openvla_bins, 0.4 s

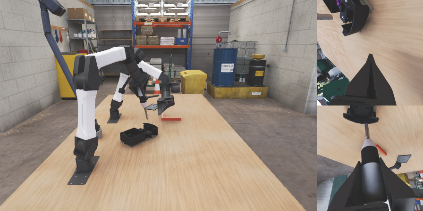R -96 -53 1057, 32 69 65, -89 -2 46, 36. L 3 49 1224, -1 88 -47, 28 45 85, 0. Camera 498, -1 -96 -30

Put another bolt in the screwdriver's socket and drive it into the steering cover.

127 119 130 136 116 84 89 156 116 183 158 123 107 51
